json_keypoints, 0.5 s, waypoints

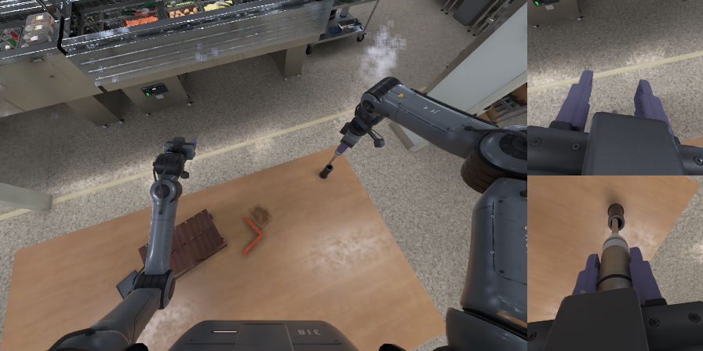R 610 -336 303, 1 2 -100, 80 -60 0, 34. L 622 316 328, 82 11 -56, 1 -98 -17, 50. Base. Head 0 68. Camera 217 0 947, 37 0 -93, 0 -100 0
{"right": {"points": [608.3, -337.5, 422.6, 588.2, -319.5, 302.7, 631.0, -351.7, 302.6]}, "left": {"points": [524.1, 303.1, 396.2, 622.6, 281.9, 322.4, 621.8, 350.5, 334.5]}, "base": [0.0, 0.0, 0.000], "head": [0.001, 1.186]}

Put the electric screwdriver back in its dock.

{"right": {"points": [609.1, -336.2, 423.8, 602.3, -328.4, 303.8, 618.3, -340.4, 303.8]}, "left": {"points": [524.2, 304.1, 396.7, 622.8, 282.8, 322.9, 622.1, 351.4, 335.0]}, "base": [-2.7, -0.4, -0.024]}
